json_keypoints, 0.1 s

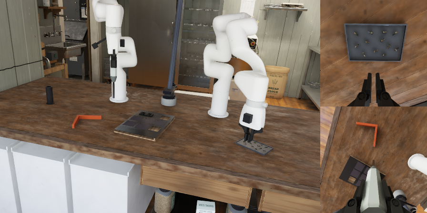R 374 -221 321, 0 -1 -100, -89 -45 0, 34. L 478 490 74, 0 0 -100, 49 87 0, 8. Camera 1652 373 604, -91 -24 -35, -27 96 5
{"right": {"points": [374.5, -220.8, 441.2, 398.1, -209.3, 321.0, 350.2, -233.6, 321.3]}, "left": {"points": [477.9, 490.0, 194.3, 485.1, 502.2, 74.3, 471.2, 477.5, 74.3]}}

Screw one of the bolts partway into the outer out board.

{"right": {"points": [382.7, -176.0, 441.2, 390.2, -169.8, 321.1, 374.0, -181.5, 321.2]}, "left": {"points": [477.8, 489.8, 194.0, 485.2, 502.4, 74.0, 470.9, 477.0, 74.0]}}
